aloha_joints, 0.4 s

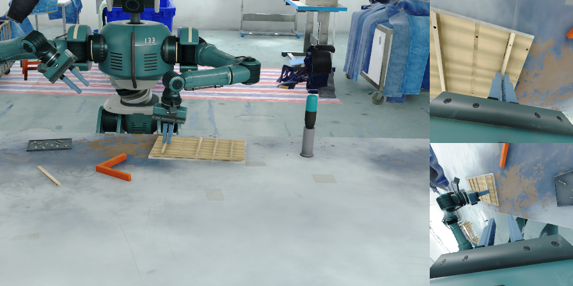R joints 87 66 -70 115 -55 71 49, 395 -149 208, 0 71 -71, 0 -71 -71, 26. L joints 85 42 -89 107 -91 84 58, 433 138 36, -2 -10 -99, -12 -99 10, 5. Torso joints 257. Base. Camera 2243 206 705, -94 5 -35, 4 100 3
[1.478, 0.738, -1.549, 1.872, -1.589, 1.473, 1.010, 0.05, 1.515, 1.147, -1.220, 2.011, -0.964, 1.236, 0.863, 0.24, 0.257, 0.000, 0.000, 0.000]

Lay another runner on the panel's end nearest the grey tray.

[1.471, 0.741, -1.552, 1.873, -1.596, 1.466, 1.016, 0.00, 1.515, 1.146, -1.220, 2.010, -0.964, 1.236, 0.863, 0.24, 0.256, 0.000, 0.000, 0.000]
